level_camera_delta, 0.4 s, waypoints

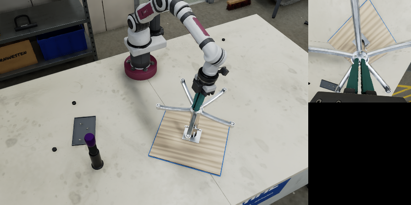R 158 820 696, -15 99 -4, 44 3 -90, 5. Camera 1014, 0 75 66, 100 0 0

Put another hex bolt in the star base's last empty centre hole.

R500506500500500500499
